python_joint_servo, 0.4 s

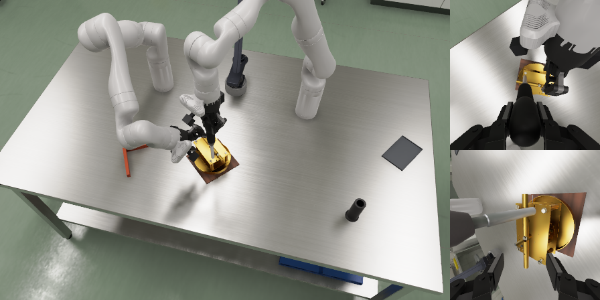R joints 3 52 -29 75 -13 79 29, 436 -42 159, -55 37 -75, 56 -50 -66, 60. L joints 48 28 18 71 -9 83 -1, 457 21 306, -1 1 -100, -50 -87 0, 34. Camera 1139 258 1235, -54 -15 -83, -25 97 -1
right.servo_j([0.049, 0.908, -0.506, 1.315, -0.229, 1.387, 0.505])
right.gripper.move(0.060)
left.servo_j([0.842, 0.488, 0.316, 1.235, -0.148, 1.453, -0.022])
left.gripper.move(0.034)

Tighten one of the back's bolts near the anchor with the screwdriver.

left.servo_j([0.881, 0.590, 0.321, 1.087, -0.112, 1.561, -0.078])
left.gripper.move(0.024)
